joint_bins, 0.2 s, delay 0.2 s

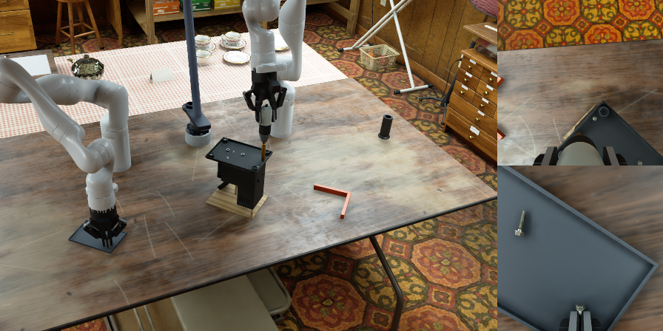R joints -56 62 -65 109 68 60 127, 464 -460 28, 0 0 -100, 21 98 0, 2. L joints 38 13 -5 85 13 68 138, 456 51 358, 30 -2 -95, -8 -100 0, 36. Camera 1738 -632 1211, -73 36 -58, 41 91 5

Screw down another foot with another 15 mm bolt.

128 128 128 128 128 128 128 0 128 128 128 128 128 128 128 1
